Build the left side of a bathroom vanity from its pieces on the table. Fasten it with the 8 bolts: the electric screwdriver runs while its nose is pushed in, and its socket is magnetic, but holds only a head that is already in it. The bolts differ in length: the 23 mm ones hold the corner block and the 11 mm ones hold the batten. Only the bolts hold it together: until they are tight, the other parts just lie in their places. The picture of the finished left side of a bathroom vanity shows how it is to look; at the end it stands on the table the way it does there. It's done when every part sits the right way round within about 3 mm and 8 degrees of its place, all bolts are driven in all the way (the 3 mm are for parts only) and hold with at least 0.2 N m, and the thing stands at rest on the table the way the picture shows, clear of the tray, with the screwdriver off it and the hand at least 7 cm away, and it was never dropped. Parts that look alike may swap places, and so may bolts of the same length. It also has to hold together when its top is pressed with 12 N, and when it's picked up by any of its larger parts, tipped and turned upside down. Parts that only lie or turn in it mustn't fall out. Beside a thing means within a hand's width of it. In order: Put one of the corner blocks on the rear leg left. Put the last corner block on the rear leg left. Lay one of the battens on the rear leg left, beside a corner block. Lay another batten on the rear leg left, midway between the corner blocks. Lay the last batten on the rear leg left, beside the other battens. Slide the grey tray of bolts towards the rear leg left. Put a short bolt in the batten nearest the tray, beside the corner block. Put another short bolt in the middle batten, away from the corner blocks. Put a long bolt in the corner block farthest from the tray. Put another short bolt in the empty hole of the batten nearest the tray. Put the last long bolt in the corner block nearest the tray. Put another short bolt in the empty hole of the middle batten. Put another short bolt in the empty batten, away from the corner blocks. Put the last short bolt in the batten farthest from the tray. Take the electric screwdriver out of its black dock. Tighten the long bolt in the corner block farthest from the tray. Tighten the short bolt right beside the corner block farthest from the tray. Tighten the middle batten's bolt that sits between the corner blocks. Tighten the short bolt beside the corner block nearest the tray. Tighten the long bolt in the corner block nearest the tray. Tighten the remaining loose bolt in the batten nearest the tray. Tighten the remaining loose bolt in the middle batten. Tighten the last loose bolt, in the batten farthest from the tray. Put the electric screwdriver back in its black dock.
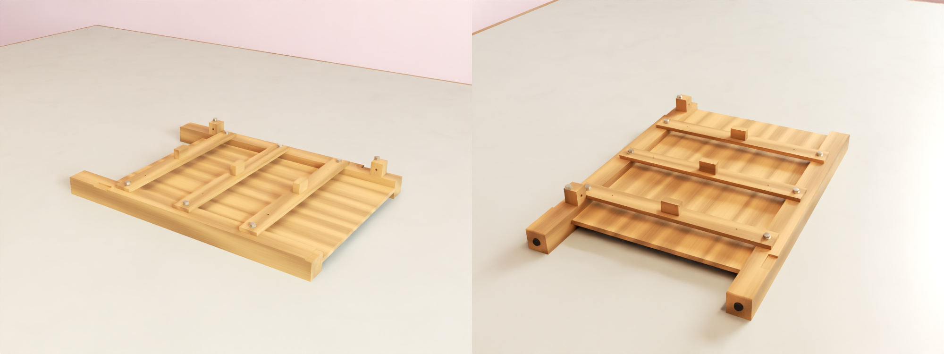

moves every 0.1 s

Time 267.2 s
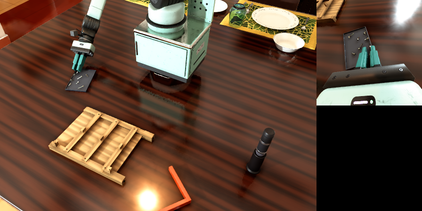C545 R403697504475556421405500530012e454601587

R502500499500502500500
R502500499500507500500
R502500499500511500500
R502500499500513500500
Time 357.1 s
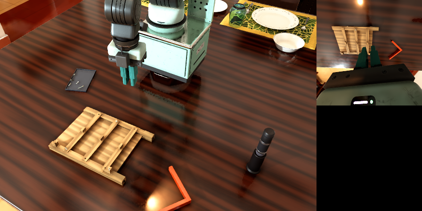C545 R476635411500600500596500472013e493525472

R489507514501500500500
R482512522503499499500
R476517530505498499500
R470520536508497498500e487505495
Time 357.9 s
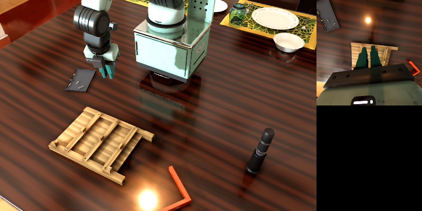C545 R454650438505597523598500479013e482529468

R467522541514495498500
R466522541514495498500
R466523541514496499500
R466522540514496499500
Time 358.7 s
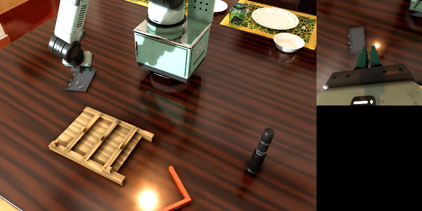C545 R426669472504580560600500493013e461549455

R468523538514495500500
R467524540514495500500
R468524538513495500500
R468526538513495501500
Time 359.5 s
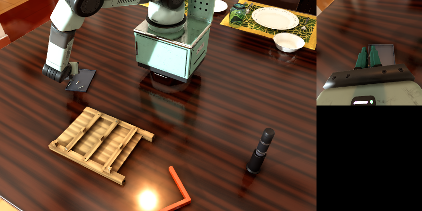C545 R402690501497556583600501504013e443583448

R492519510501499500500
R497513503
R499508499
R500505499
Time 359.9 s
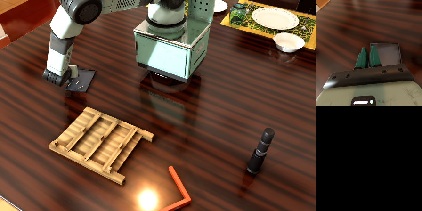C545 R401695502496556583600500504013e441590449

R501503500
hold
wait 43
R500500500500500500503
R500502499
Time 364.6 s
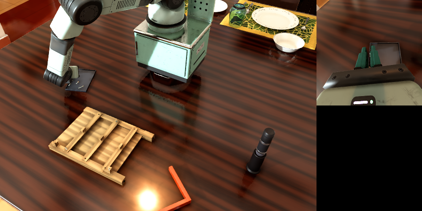C545 R401695502496556583600501504013e441590448

R500504498
R500505499500500501496
R500504500
R501503500
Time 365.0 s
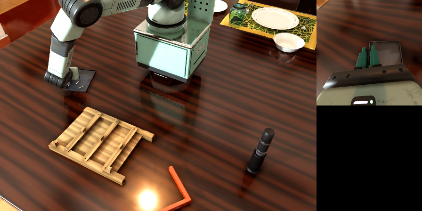C545 R401697502496556583600501504012e441592448

R502501500
R503500500500495500500
R502500500500488500500
R503500501500484499500
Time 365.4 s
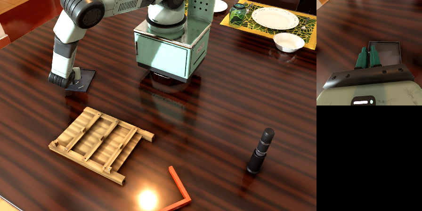C545 R402698502489556582599501512012e444592445

R503500501500483500500
R502500501500483500500
R502500501500483500500
R502499502500483500500
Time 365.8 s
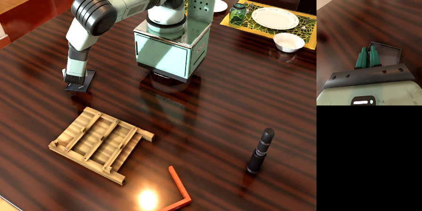C545 R402698503472556578594501533012e454593436

R502500502500483500500
R501500501500489500500
R501500500500495500500
hold
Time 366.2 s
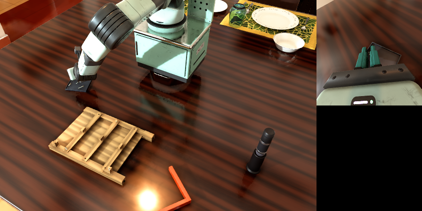C545 R403698503457556571586501551012e465599429

R500500500
hold
hold
hold
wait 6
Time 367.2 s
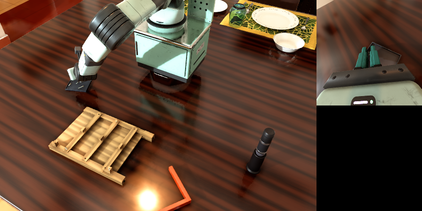C545 R403698503457556571586501551012e465599429

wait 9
R500500500500499500500
R499500499500494500500
R499500499500489500500
R499501498500487500500
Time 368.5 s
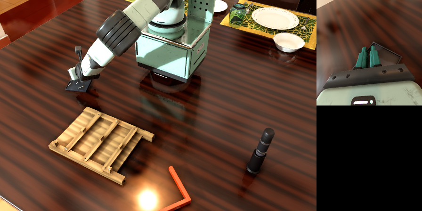C545 R403698503452556567582501558012e472605425

R499501498500489500500
R499501499500493500500
R499502499
hold
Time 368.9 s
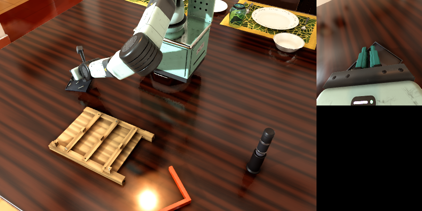C545 R403698502445556562575501566012e485618422

R500501500
hold
R500501500500500500488
hold
hold
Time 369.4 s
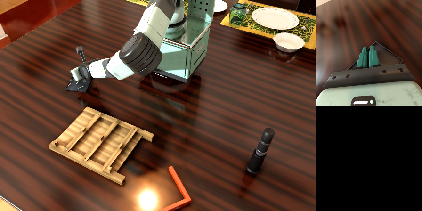C545 R403699502445556562575501566007e485618422

hold
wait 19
R500499500
R500494500
R501487499499501500500
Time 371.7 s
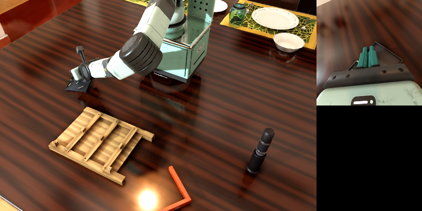C545 R403698502445556561575501566006e485617422

R504478493498503498500
R508473487495505496500
R511477482492508493500
R512484479489510491500
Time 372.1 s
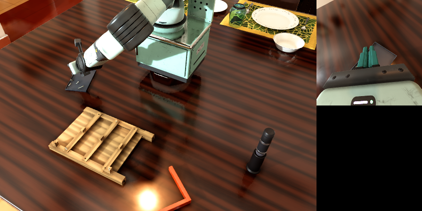C545 R406689497452563561579501561006e476591425

R511489477488511491500
R512492476487512492500
R513495476487512492500
R513497477487511493500
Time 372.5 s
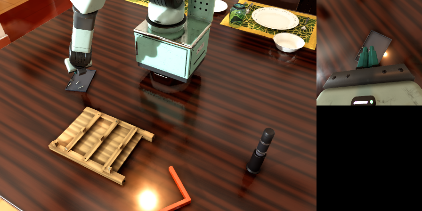C545 R411685488470578554588501547006e459564445

R513499476486511493500
R513500476486511493500
R513500476486511494500
R514501476485512495500
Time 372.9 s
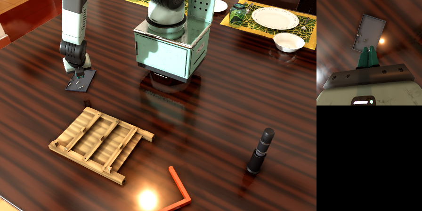C545 R416684478485590541595501533006e452554459

R513501477485511495500
R514500476485512496500
R514500476485511496500
R514500476485511497500
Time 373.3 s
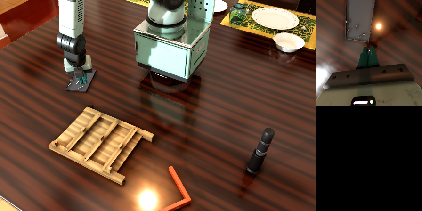C545 R422684468495597523599501516006e448550469

R514501477485511498500
R515500476485511499500
R515500476484511499500
R514500476485511499500
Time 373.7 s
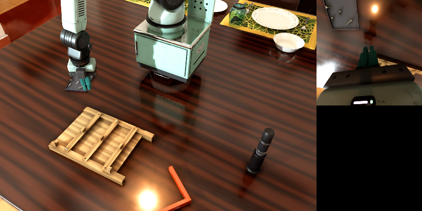C545 R428684458499600502600501501006e446548475

R514501476485511500500
R515501477485511501500
R515503476484511502500
R515504475485511502500
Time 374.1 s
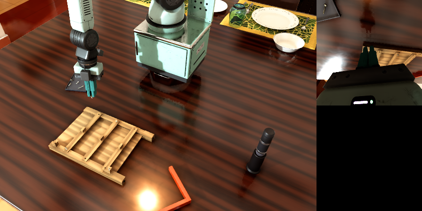C545 R433684449497598483599500486006e444548477

R515507475487510502500
R516509475488509503500
R513513479491506502500
R508514486495503501500
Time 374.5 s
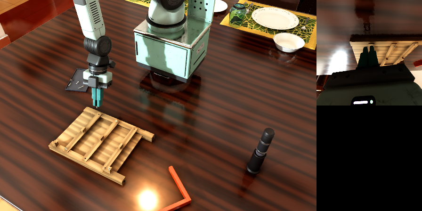C545 R440688438490593465596500472006e443553471

R504512493
R501508498
R500506500
R500504500
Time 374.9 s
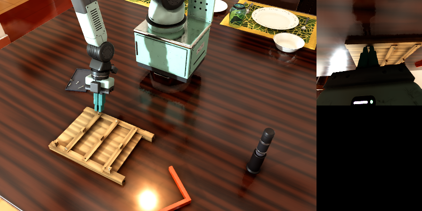C545 R441692436489592463596500471006e442557468

hold
hold
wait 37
R499501501
R499503502
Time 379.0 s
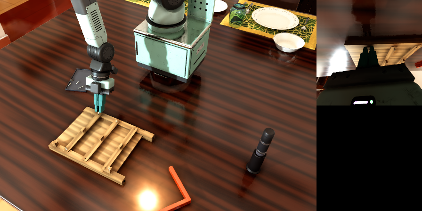C545 R441693436489593464596500471006e442558468

R499503502
R499503501
R500503500
R500503500
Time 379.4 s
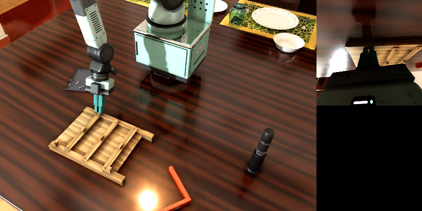C545 R441694436489593464596500471006e441559467

R500502500
R500502500
hold
R500501500
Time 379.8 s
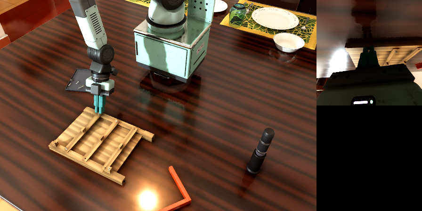C545 R441695436489593464596500471006e440560467

hold
hold
hold
hold
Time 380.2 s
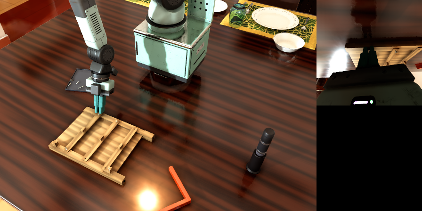C545 R441695436489593464596500471006e440560467

Re504500495
hold
R500500499
hold
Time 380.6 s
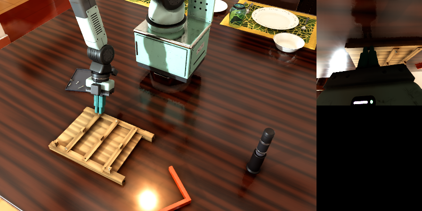C545 R441695436489592463596500471006e441560466

hold
hold
hold
hold
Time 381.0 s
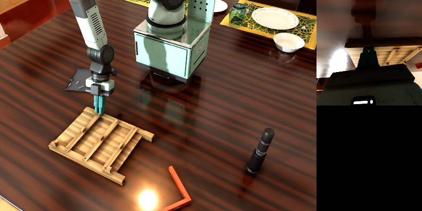C545 R441695436489593464596500471006e441560466

hold
hold
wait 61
R500500500500500500514
R500500500500501500507
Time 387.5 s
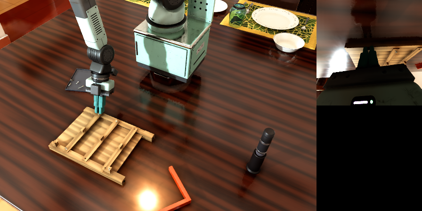C545 R441695436489593464596500471008e441560466

hold
hold
hold
hold
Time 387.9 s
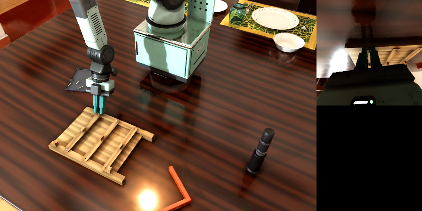C545 R441695436489592464595500470013e441560466

hold
R500495500
R499488501
R495481508498503501500
